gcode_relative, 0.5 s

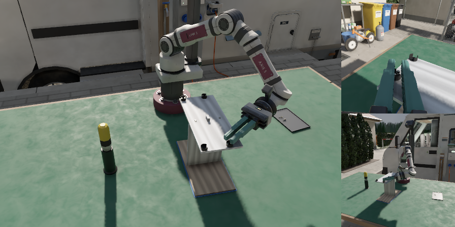R 525 21 219, 45 -88 -17, -89 -45 0, 10. Camera 1079 -308 745, -78 22 -58, 27 96 0

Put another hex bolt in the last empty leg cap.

G91 G1 X-11.6 Y18.6 Z20.9 A9.7 B-8.0 C-7.5 S14.2
